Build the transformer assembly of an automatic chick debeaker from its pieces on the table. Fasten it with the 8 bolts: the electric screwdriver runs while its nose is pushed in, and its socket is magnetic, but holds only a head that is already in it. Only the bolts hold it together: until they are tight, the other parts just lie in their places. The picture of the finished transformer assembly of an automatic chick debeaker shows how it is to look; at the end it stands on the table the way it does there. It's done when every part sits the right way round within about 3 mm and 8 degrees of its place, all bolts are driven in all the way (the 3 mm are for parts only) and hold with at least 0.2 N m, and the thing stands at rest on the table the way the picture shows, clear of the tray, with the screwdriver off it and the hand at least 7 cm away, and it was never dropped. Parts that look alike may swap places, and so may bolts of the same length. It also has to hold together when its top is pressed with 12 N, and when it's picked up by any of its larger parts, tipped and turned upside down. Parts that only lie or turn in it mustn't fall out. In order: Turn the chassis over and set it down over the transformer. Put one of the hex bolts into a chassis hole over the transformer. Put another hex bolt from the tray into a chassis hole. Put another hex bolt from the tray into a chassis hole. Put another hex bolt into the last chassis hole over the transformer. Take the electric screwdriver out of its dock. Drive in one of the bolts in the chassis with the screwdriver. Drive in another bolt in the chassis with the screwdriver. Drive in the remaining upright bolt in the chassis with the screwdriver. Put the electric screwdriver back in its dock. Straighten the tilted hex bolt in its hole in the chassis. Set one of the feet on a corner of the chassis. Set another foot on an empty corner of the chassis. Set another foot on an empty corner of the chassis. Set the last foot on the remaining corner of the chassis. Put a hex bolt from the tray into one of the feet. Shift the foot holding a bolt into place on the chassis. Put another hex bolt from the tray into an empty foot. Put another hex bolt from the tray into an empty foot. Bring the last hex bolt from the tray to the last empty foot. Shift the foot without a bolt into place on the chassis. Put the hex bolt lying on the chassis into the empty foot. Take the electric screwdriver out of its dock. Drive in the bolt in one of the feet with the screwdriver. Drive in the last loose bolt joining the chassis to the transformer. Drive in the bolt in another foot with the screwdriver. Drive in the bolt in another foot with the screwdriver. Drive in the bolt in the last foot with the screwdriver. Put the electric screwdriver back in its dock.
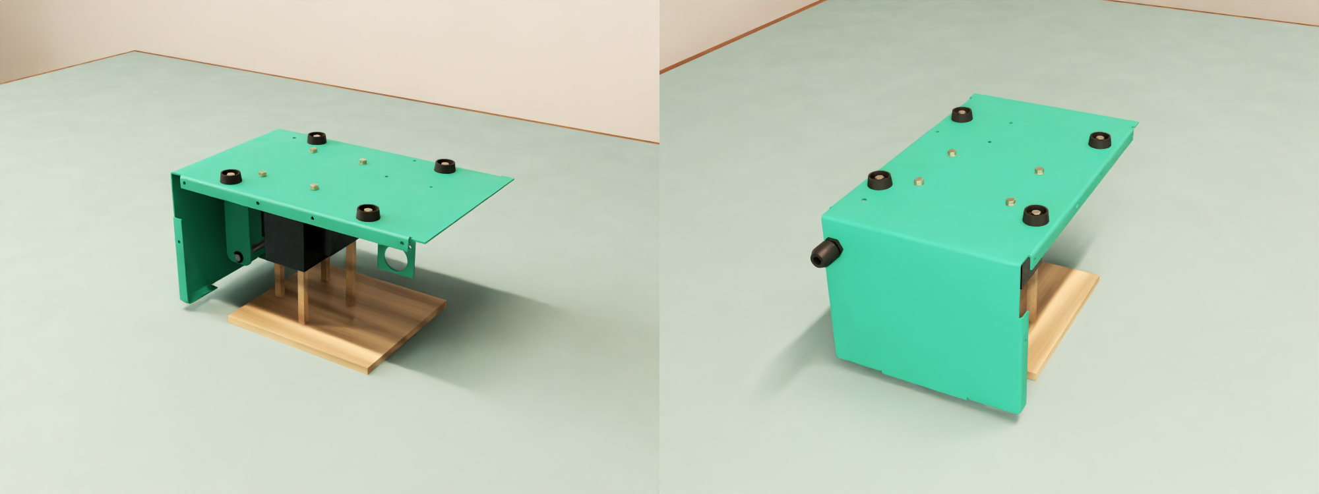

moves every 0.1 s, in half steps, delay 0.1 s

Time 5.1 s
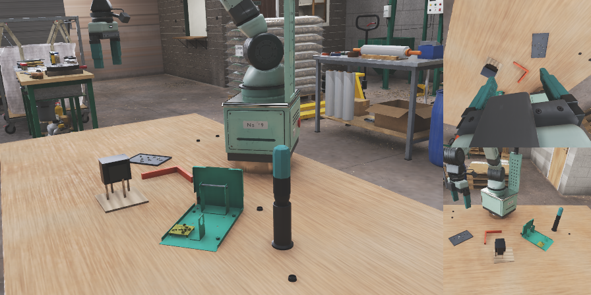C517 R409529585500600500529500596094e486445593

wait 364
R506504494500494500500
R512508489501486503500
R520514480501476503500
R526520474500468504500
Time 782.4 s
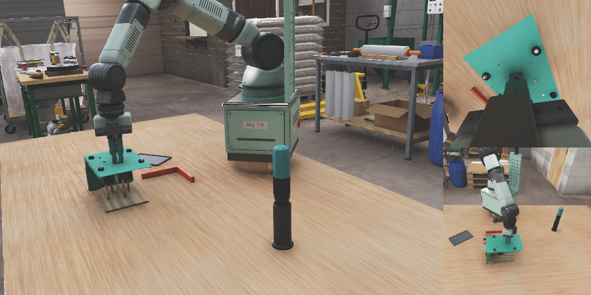C517 R425589523500600500402500479006e459475571

hold
Re505496492
R500500500500502500516
hold
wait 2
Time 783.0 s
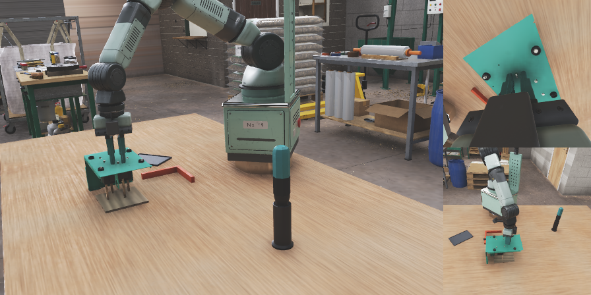C517 R425589523500600500402500480022e460474570

hold
hold
hold
hold
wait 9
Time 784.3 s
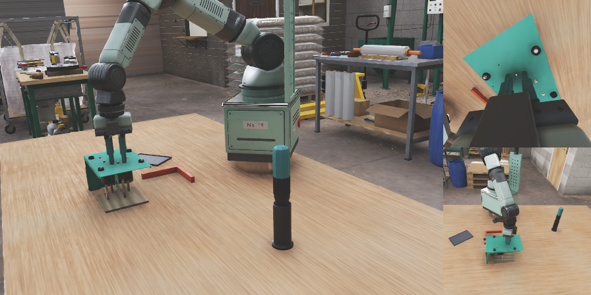C517 R425589523500600500402500480022e460474570

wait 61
R500496500
R500486500
R500478500500504500500
R500476500501516498500
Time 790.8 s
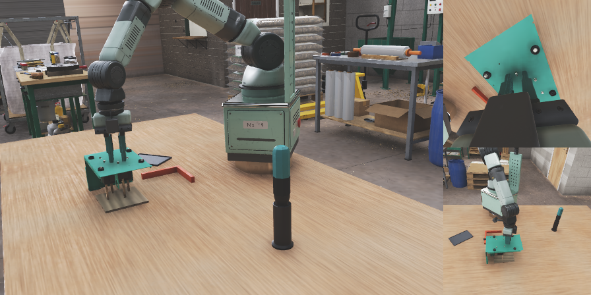C517 R425587523500600500402500481022e461474571

R501480498503528499500
R501488498503536499500
R500496500503536499500
R501498498502538501500
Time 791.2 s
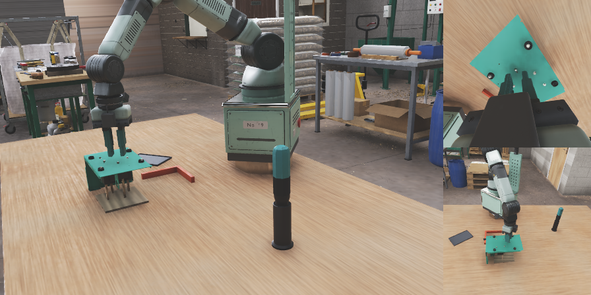C517 R425584523501600502400501502022e463471570

R501500498502538501500
R501500498503536499500
R501500498504538498500
R501502498503538499500
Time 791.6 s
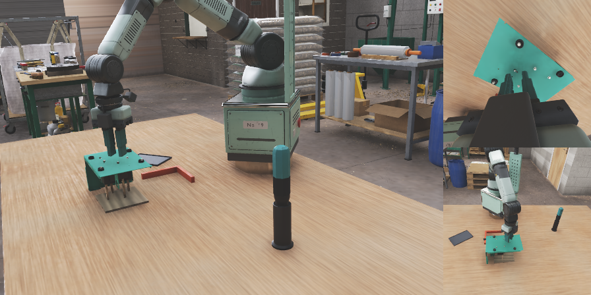C517 R425584522502600504406501534022e465471566

R501502498503538499500
R500500500503538499500
R501500498501536498500
R501500498501536498500
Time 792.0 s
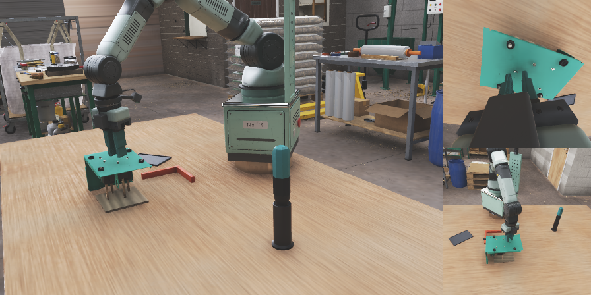C517 R425584522504600505419500559022e466471563

R502500497501538498500
R501500498501538498500
R501500498502538497500
R501500498502536497500
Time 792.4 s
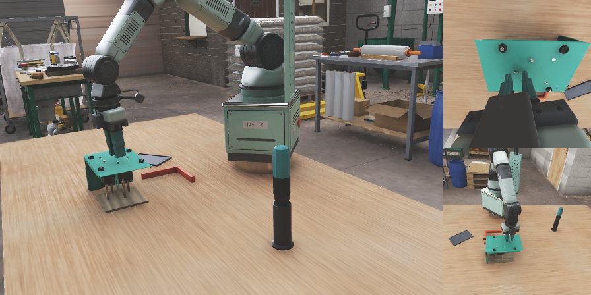C517 R425584522506600504437500578022e467471561

R502500497501536498500
R502498497501538498500
R501498498501538498500
R501498498501538498500
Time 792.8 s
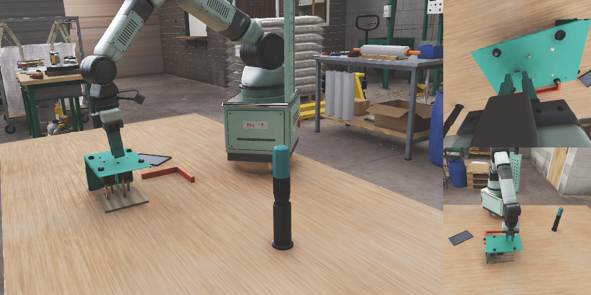C517 R426583521509600503465500594022e467472559

R501498498501536498500
R500498496500538496500
R500498496500538496500
R501500498501536498500
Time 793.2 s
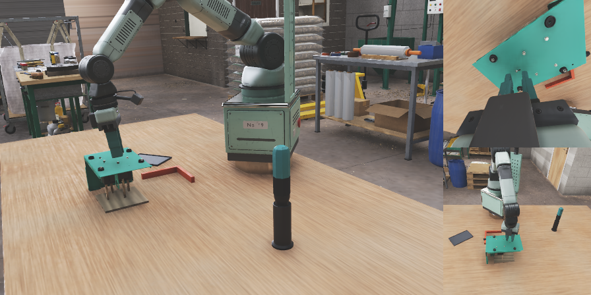C517 R426583520512599501490500599022e468472558

R502498497501536498500
R502498497499538497500
R502498497499538497500
R501498498499536497500
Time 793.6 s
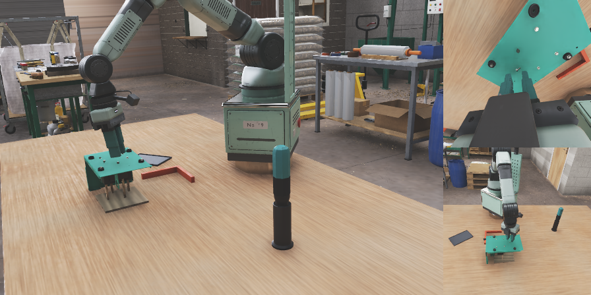C517 R426583520513599498518500598022e469472558

R499496497498536499500
R499496497498538499500
R500496496499538497500
R499496497499536497500
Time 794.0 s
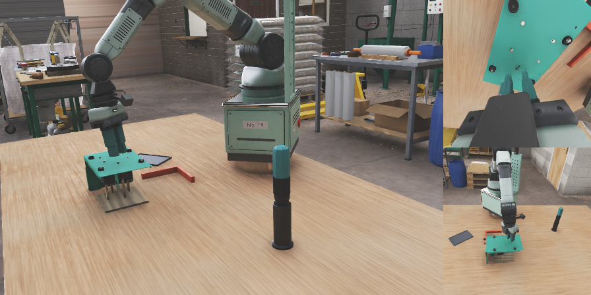C517 R426582519513599493545500589022e470471557

R500496496498536499500
R500496496497538498500
R499498497497538498500
R499496497498538499500
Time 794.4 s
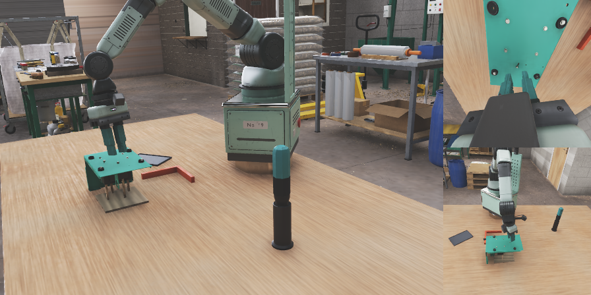C517 R426581518512598487571500570022e471469557

R500496496499538497500
R499496497498538499500
R499498497498536499500
R499498494498536499500
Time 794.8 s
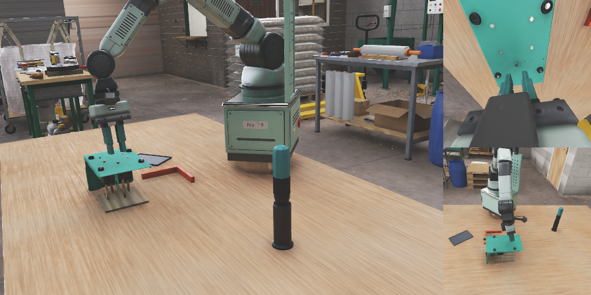C517 R426580517509598484587500550022e473468557

R499504497498536499500
R499514497498532499500
R498522499497524501500
R500526500
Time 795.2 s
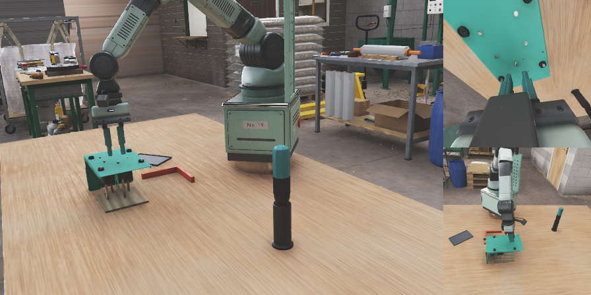C517 R426582517506598481596500527022e474467556

R500522500500502500500
hold
R500502500
hold
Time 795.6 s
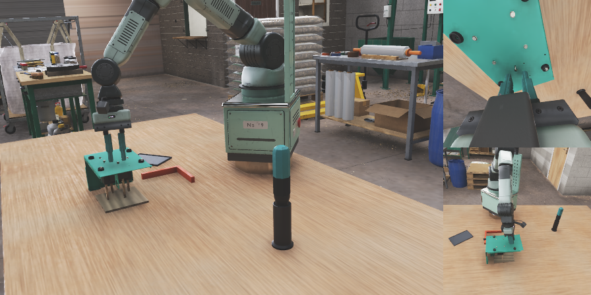C517 R426586517505598480597500524022e473469555

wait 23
R500502500500500500496
R498504499
R498506499
R500510500500500500496
R500510500
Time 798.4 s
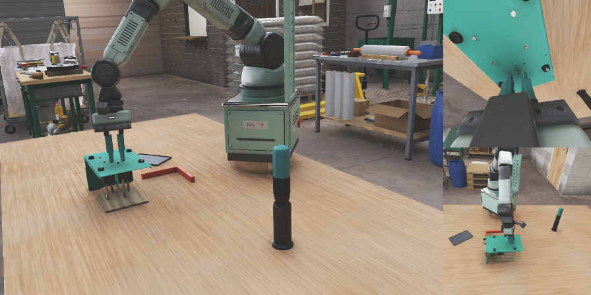C517 R426587517505598480597500524014e472470555

R500508500
R500506500500500500496
hold
R500500500500500500497
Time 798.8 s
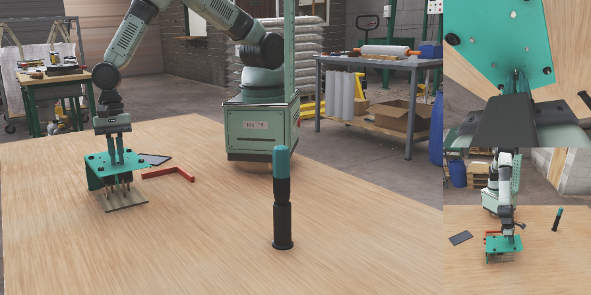C517 R426589517505598480597500524010e471471554

hold
R500500500500500500497
hold
hold
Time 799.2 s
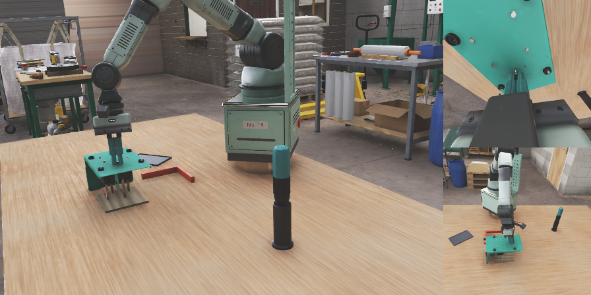C517 R426589517505598480597500524005e471471554

R500500500500500500506
hold
hold
hold
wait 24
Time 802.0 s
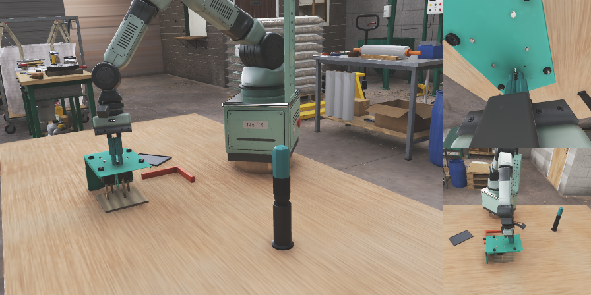C517 R426589517505598480597500524005e471471554

hold
hold
hold
hold
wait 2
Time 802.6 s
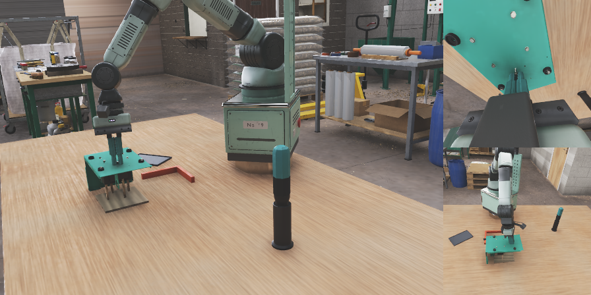C517 R426589517505598480597500524005e471471554

hold
hold
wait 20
R500492500
R500482500
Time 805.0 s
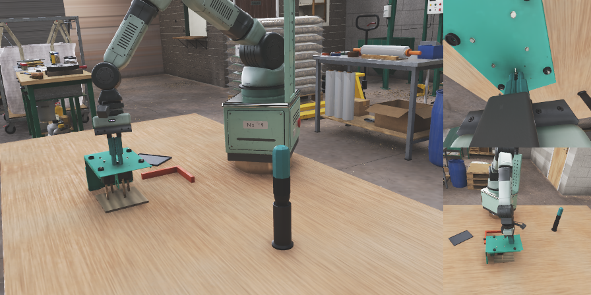C517 R426588517505598480597500524005e472470554

R500478500
R500482500
R500490500
hold
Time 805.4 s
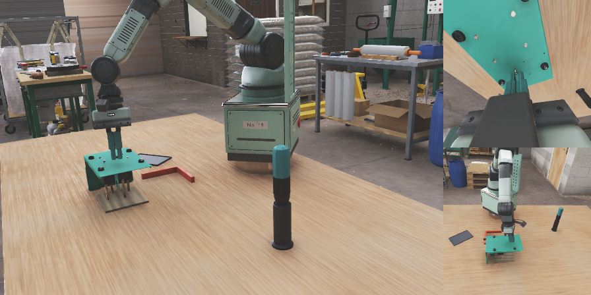C517 R426584517505598480597500524005e473468555

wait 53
R500498500
R496494502494500498500
R492490505488500497500
R486484508480498494500
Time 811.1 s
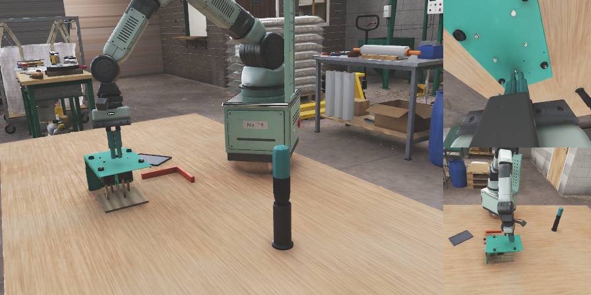C517 R426584517506598479597500524005e473468556

R482478510471496494500
R478472512466496490500
R479472515464496489500
R480476513466498490500
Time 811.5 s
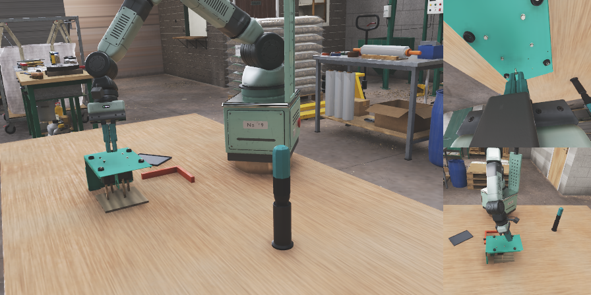C517 R421578519512590457596500527005e464468574

R479478515466498490500
R480478513466496490500
R479480515466496490500
R479482515465498488500
